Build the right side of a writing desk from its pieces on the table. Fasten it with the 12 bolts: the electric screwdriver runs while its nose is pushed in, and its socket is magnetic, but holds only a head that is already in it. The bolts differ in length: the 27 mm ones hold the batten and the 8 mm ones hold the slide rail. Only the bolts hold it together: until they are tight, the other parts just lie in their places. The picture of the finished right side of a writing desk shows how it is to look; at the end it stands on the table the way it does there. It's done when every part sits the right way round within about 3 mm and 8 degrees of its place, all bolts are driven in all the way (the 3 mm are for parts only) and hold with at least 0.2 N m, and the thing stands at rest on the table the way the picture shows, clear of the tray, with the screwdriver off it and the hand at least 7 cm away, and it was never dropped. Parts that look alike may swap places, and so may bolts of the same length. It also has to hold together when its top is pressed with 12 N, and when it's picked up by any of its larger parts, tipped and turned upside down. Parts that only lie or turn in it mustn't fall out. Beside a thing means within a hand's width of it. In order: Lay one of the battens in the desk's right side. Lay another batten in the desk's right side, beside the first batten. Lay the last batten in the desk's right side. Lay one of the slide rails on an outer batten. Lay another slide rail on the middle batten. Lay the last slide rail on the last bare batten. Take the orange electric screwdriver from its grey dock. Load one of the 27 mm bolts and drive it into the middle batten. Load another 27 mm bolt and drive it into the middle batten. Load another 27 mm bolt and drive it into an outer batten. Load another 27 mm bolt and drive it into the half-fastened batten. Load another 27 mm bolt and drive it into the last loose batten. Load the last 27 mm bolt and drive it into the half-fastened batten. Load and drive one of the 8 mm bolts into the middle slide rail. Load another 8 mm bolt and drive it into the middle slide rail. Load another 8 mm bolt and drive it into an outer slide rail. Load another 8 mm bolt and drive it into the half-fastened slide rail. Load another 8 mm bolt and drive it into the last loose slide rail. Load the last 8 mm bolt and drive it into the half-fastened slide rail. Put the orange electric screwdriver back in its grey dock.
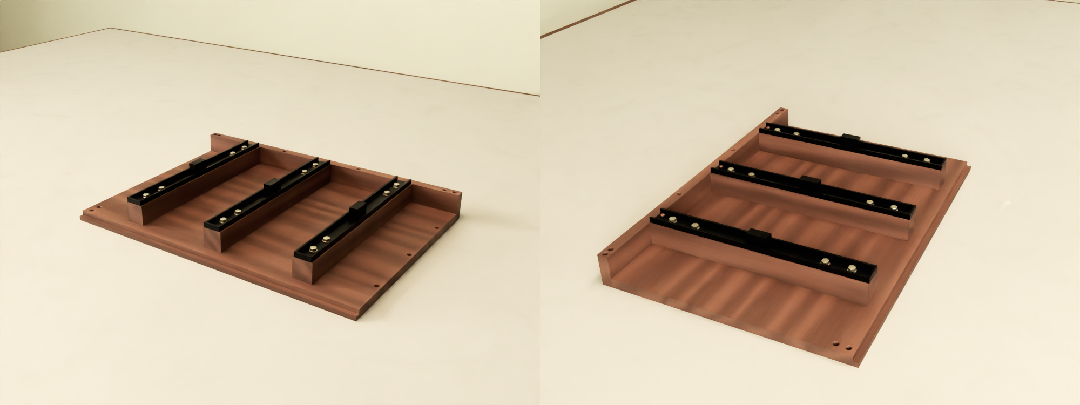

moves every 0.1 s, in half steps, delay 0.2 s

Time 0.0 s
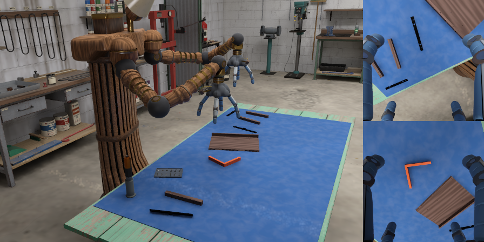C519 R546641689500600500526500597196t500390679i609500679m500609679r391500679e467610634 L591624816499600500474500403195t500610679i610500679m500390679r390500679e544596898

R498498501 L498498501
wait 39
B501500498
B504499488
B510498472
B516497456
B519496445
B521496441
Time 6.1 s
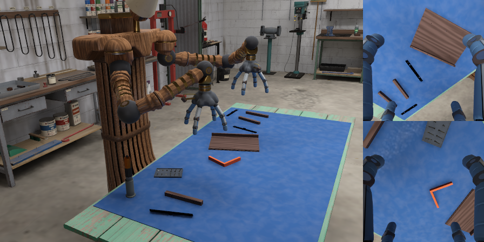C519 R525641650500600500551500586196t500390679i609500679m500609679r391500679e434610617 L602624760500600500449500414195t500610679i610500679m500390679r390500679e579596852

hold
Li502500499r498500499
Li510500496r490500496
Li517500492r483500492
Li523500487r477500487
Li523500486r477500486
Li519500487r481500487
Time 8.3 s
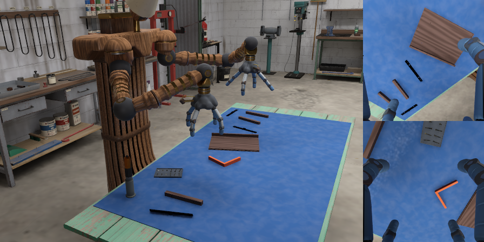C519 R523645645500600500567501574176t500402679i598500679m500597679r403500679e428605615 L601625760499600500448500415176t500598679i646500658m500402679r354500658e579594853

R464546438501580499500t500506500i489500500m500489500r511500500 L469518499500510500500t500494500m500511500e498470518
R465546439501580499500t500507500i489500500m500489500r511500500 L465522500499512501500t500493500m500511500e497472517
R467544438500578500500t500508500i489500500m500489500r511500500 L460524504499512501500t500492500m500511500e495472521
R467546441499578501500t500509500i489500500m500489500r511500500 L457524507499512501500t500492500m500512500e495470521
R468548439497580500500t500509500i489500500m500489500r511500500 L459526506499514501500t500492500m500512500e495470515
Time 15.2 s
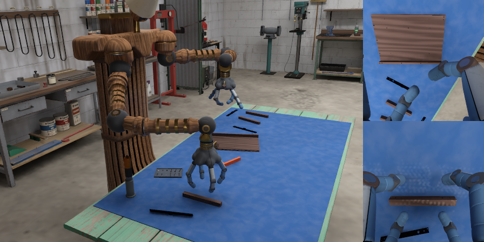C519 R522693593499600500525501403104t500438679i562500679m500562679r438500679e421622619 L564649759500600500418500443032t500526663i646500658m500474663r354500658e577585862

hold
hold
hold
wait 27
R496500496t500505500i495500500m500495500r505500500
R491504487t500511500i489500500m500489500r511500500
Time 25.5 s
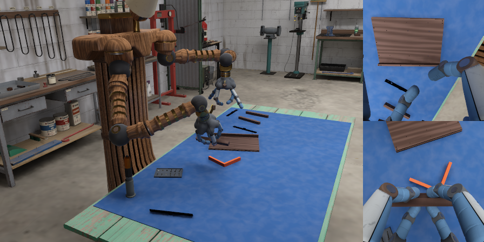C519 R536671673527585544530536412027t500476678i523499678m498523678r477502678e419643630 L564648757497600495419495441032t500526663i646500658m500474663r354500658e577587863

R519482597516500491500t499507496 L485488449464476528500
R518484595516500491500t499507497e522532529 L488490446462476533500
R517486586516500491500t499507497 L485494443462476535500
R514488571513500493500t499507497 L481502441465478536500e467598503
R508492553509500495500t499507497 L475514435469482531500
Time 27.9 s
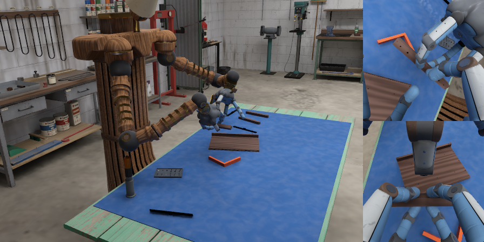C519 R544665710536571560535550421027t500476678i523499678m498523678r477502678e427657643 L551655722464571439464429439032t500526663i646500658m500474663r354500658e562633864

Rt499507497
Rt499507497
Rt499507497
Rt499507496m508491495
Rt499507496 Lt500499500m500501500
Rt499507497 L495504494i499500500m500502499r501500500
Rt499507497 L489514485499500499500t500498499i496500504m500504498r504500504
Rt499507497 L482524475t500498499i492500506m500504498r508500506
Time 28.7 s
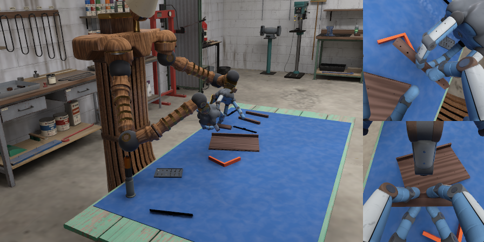C519 R544665710536571560535550421027t500476678i523499678m498523678r477502678e427657643 L551655722464571439464429439032t500526663i646500658m500474663r354500658e562633864

Rt499507497i492508496 L478530471500500497500t500498499i492500506r508500506
Rt499507497 L481530471t500500501i499500501m500498501r501500501
Rt499507497 L485526475t500500501i508500494m500498501r492500494e501510480
Rt499507496 L488522481
Rt499507496 L489518485m500499501
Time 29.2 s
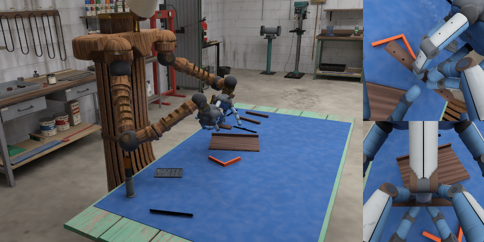C519 R544665710536571560535550421027t500476678i523499678m498523678r477502678e427657643 L547662715464571439463430439026t500523662i638500664m500478661r362500664e562637858

Rt499507496 L492510491
Rt499507497 L496502496
Rt499507497
Rt499507497 Lt500499500m500501500
Rt499507497 Lt500495500m500505500
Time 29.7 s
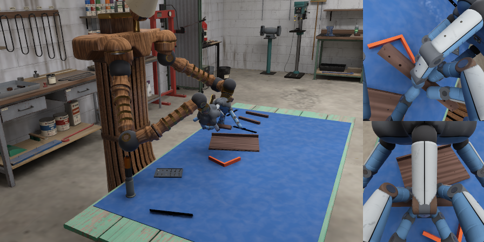C519 R544665710536571560535550421027t500476678i523499678m498523678r477502678e427657643 L545666711465571439463430439028t500524663i646500657m500476663r354500657e562639856

Rt499507497
Rt499507496 Lt500495500m500505500
Rt499507496 Lt500495500m500505500
Rt499507496 Lt500501500m500505500
Rt499507497 Lt500499499m500501499
Rt499507497 Lt500497497i497500502m500504496r503500502
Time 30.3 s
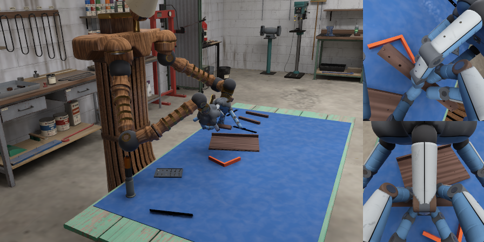C519 R544665710536571560535550421027t500476678i523499678m498523678r477502678e427657643 L545666711465571439463430439016t500518663i646500657m500482664r354500657e562639855

Rt499507497 Li494500505m500503497r506500505
Rt499507497 Li493500506r507500506
Rt499507496 Lt500497499i492500506r508500506
Rt499507496 Li492500506r508500506
Rt499507496 Li494500505r506500505
Rt499507497 Li493500504r507500504
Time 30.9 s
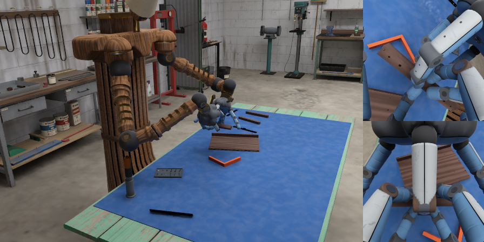C519 R544665710536571560535550421027t500476678i523499678m498523678r477502678e427657643 L545666711465571439463430439015t500518663i639500664m500483663r361500664e562639855

Rt499507497 Li497500502r503500502
Rt499507497
Rt499507497m508491496 Li497500501r503500501
Rt499507497 Li497500502r503500502
Rt499507496 Li497500502r503500502
Rt499507496
Rt499507496
Rt499507497
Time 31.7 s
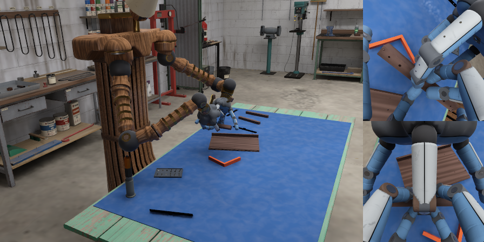C519 R544665710536571560535550421027t500476678i523499678m498523678r477502678e427657643 L545666711465571439463430439015t500517663i628500671m500483663r372500671e562639855

Rt499507497
Rt499507497
Rt499507496
Rt499504498i495504498m504495498r505496498
Rt500501500i499500500m500499500r501500500
Rt500499500i501500500m500501500r499500500 Lt500497498
Rt500498500i502501500m500502500r498499500
Rt500498500i502501500m501502500
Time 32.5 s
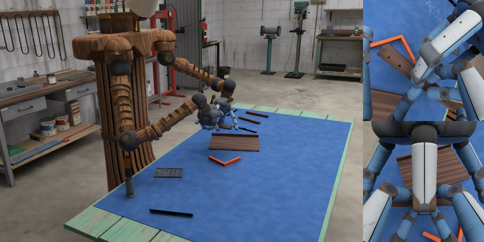C519 R544665710536571560535550421028t500476678i523498678m498523678r477503678e427657643 L545666711465571439463430439015t500517663i627500671m500483663r373500671e562639855

Rt500497500i503501500m501503500r497499500
Rt500491500i509501500m502509500r491498500
Rt500489500i511501500m502511500r488498500
hold
Ri506501501m501506501r495499501
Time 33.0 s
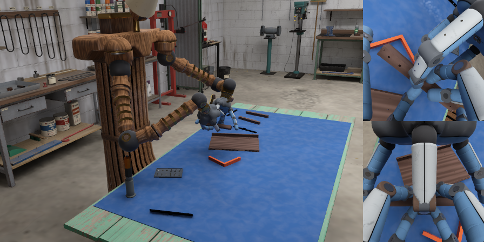C519 R544665710536571560535550421035t500472678i526499678m498527678r473502678e427657643 L545666711465571439463430439015t500517663i627500671m500482663r373500671e562639856

hold
hold
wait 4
R496494496
R491484487
R485470475
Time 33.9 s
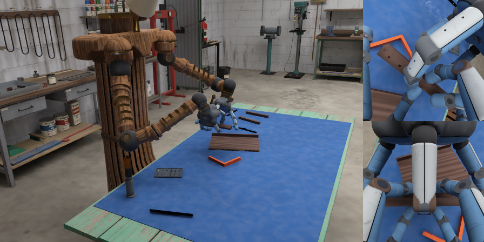C519 R544665710536571560535550421056t500462678i538500679m500538679r463500679e427657643 L545666711465571439463430439015t500517663i627500671m500482663r373500671e562639856

R479454462e491474473
R466446449499500501500
R451448442494500505500
R439458437488498508500e470454459 L503500503500502497500
R430474437483498511500 L512502510502506490500
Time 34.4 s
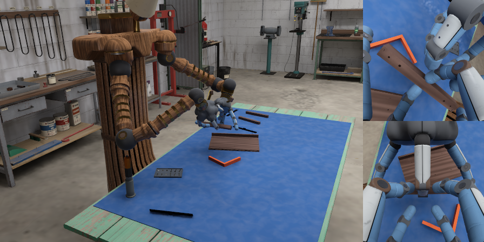C519 R539655702536571560535549420056t500462678i538500679m500538679r463500679e424652638 L545666711465571439463430439015t500517663i627500671m500482663r373500671e562639856

R427486437478500515500 L526506517505514482500
R426490435477500516500e462448465 L544512524507524472500e530452494
R426490432477498516500 L563518532510534464500
R425490434477498516500 L575520540513540461500
R425490434477500516500e456450473 L582520544517544460500e537428484
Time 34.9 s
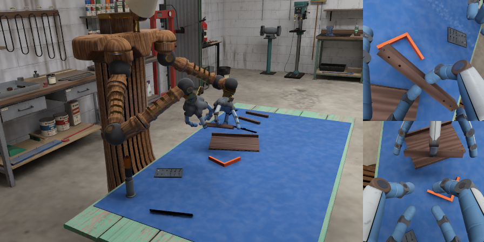C519 R521649683529584547530538413056t500462678i538500679m500538679r463500679e412641628 L552668715468577445447438442015t500517663i627500671m500482663r373500671e566633856

R425490434475500515500 L582522544518546461500
R423490432475500515500 L579522544520548463500
R425494434477500516500e454452483 L579522547521550467500e528436474
R426494435477500516500 L579522544524550470500
R424490436477500516500 L579524541524550473500
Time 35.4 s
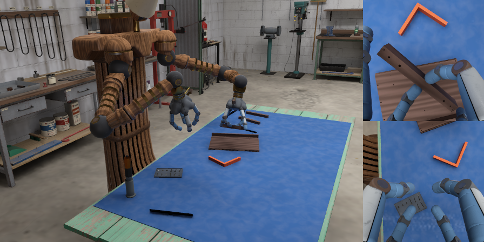C519 R500647663517595527526522406056t500462678i538500679m500538679r463500679e398628622 L574676727481593469410471468015t500517663i627500671m500482663r373500671e574615853

R426488438477498516500e448432485 L571530535524548475500e517456460
R433488442478500515500e436392481 L556540530521540481500
R444490451481500512500e437378482 L540550523517530486500
R460494466488500508500e455398490 L525558515512518492500
R477496478494500505500e476432495 L512556508506510495500
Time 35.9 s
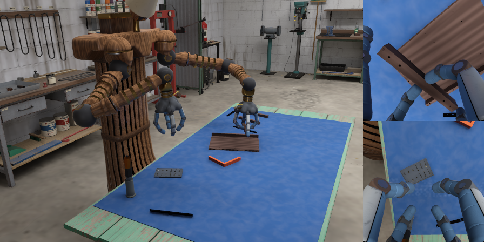C519 R479645645504600506525505403056t500462678i538500679m500538679r463500679e381610618 L595684738495600494401496510015t500517663i627500671m500482663r373500671e579602845

R489496491497500503500 L506546503
L500530500
L499514501
hold
hold
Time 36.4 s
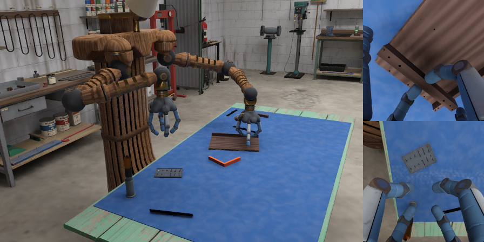C519 R473644639500600500525500403056t500462678i538500679m500538679r463500679e373594617 L599698740499600500402499520015t500517663i627500671m500482663r373500671e579607840

hold
hold
hold
hold
R499498501
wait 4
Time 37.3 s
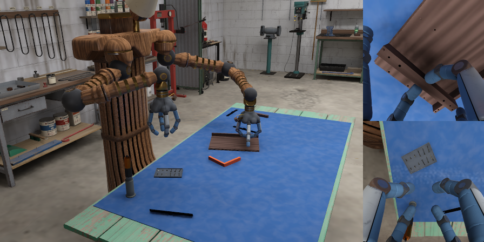C519 R473644639500600500525500403056t500462678i538500679m500538679r463500679e373595617 L599698740499600500402499519015t500517663i627500671m500482663r373500671e579607840

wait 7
L503504503
L511514503501500499500
L513522505
L507524504501498499500
L504520507
L501514507500500500500e499504496
L501510507
